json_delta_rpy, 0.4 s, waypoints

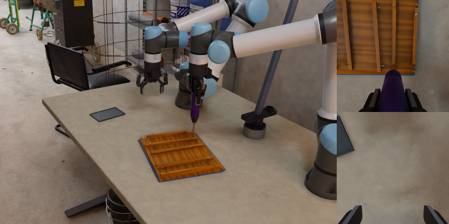R 332 -354 910, 0 0 -100, -97 26 0, 83. L 293 -76 975, 0 1 -100, -26 -97 0, 36. Camera 1157 989 1547, -51 -75 -43, -83 55 4

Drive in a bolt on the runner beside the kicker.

{"right": {"position": {"x": 0.0, "y": -0.1, "z": 0.0}}, "left": {"position": {"x": -0.7, "y": -0.2, "z": -4.7}, "rotation": {"roll": -0.5, "pitch": -0.2, "yaw": 0.0}, "grip": 0.31}}
